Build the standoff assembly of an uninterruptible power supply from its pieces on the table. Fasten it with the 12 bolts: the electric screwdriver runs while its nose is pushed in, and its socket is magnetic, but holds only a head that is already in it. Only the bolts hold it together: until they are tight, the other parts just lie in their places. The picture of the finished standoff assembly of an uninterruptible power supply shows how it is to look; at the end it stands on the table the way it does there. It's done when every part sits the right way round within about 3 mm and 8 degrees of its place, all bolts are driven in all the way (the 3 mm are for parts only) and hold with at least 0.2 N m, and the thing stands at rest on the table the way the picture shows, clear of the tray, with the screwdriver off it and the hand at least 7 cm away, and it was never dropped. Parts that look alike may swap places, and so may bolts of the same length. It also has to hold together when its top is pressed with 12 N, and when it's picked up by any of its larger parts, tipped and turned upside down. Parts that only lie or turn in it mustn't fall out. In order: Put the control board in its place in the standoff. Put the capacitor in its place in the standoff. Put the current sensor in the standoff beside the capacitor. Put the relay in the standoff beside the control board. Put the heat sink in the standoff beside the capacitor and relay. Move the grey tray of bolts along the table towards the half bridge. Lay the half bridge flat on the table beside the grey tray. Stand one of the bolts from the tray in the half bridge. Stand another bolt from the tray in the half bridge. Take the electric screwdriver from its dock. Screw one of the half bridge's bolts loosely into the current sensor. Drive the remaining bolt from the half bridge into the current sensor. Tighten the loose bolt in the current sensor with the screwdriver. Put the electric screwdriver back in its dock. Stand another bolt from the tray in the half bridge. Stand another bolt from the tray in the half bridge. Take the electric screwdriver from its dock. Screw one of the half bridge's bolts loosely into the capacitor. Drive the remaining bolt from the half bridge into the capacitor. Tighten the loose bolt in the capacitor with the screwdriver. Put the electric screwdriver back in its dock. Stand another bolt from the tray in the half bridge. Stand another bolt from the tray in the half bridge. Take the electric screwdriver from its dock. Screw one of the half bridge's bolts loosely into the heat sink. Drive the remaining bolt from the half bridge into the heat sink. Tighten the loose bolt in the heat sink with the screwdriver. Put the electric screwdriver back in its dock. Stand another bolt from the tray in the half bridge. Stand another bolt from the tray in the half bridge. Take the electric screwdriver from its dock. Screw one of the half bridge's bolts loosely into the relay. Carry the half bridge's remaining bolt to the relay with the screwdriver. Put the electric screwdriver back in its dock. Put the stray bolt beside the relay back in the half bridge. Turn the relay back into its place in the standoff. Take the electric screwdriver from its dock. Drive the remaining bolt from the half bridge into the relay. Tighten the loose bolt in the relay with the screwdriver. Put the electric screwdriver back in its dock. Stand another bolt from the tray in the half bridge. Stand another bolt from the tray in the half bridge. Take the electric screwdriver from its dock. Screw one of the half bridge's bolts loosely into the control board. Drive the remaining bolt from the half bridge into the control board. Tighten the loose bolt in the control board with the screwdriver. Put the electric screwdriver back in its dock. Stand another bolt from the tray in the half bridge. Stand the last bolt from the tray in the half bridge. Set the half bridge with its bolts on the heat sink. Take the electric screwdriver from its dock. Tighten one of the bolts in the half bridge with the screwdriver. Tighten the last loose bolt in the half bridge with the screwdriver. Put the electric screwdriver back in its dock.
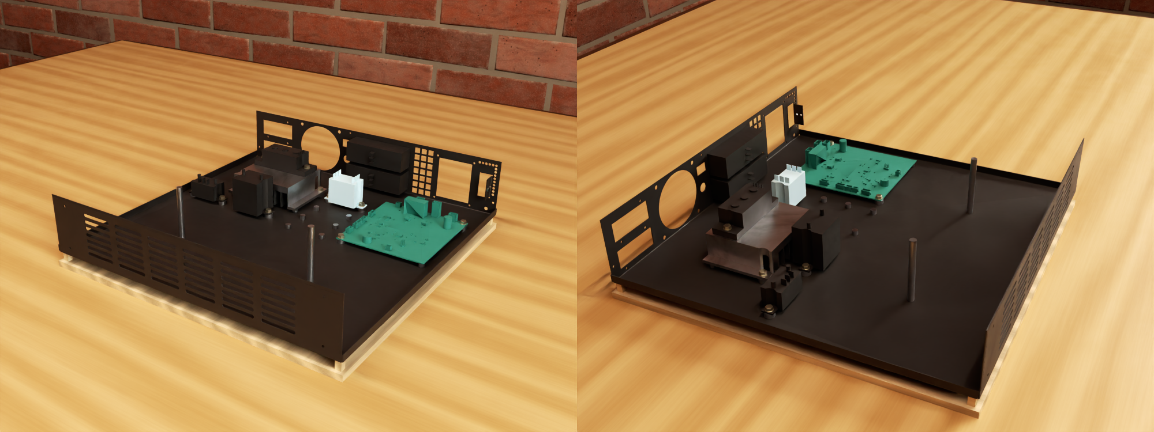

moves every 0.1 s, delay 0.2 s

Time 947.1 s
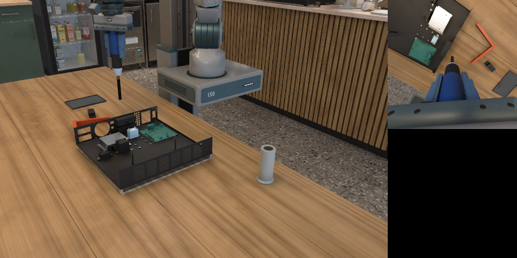C525 R438568529500600499406500535032e507471570

R466502535500530500500e487508484
R466505535500530500500
R467511534500530501500
R466518533500530501500
